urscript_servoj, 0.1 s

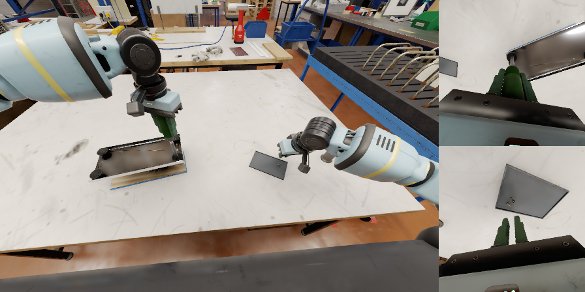R joints 82 56 -65 110 55 -77 49, 537 -297 62, 36 1 -93, -4 100 0, 12. L joints 130 29 -96 91 102 -90 39, 532 125 236, -1 -1 -100, 40 92 -1, 31. Torso joints 400. Base. Camera 194 -6 541, 65 -5 -76, -8 -100 0
servoj([1.4234, 0.9839, -1.1362, 1.9181, 0.9554, -1.3391, 0.8492]) # right
rq_move(227) # right
servoj([2.2732, 0.4998, -1.6751, 1.5967, 1.7782, -1.5676, 0.6752]) # left
rq_move(184) # left
set_torso([0.400])
set_base([0.000, 0.000, 0.0000])

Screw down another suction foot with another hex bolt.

servoj([2.2744, 0.4961, -1.6759, 1.5983, 1.7762, -1.5698, 0.6800]) # left
rq_move(253) # left
set_base([0.000, 0.000, -0.0001])
